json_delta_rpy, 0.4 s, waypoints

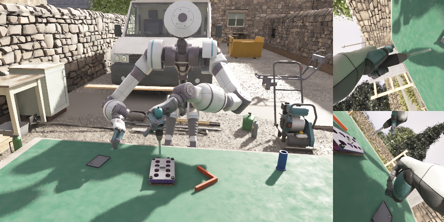R 811 -289 87, 60 -17 -78, 77 38 51, 0, tips 24 49 133, 28 65 135, 9 55 82. L 1006 -20 279, 89 16 -42, -18 98 -1, 0, tips 84 -118 97, 30 -39 89, 7 -40 73. Base. Camera 1922 126 689, -94 -12 -33, -13 99 0

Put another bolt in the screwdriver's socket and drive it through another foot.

{"right": {"position": {"x": 5.7, "y": 36.1, "z": 14.7}, "rotation": {"roll": -14.3, "pitch": -11.9, "yaw": 24.0}, "thumb": {"thumb_x": 0.2, "thumb_y": 2.7, "thumb_z": -1.4}, "index": {"index_x": 0.1, "index_y": -2.7, "index_z": -1.4}, "middle": {"middle_x": 0.0, "middle_y": 0.0, "middle_z": -0.1}}, "left": {"position": {"x": -19.3, "y": -39.1, "z": 23.2}, "rotation": {"roll": 0.0, "pitch": 1.0, "yaw": -0.5}, "thumb": {"thumb_x": -1.5, "thumb_y": 0.1, "thumb_z": 0.3}, "index": {"index_x": 0.8, "index_y": -0.1, "index_z": -7.0}, "middle": {"middle_x": 0.0, "middle_y": -5.0, "middle_z": -1.8}}, "base": {"forward": 0.1, "left": 0.0, "turn_left": 0.0}}
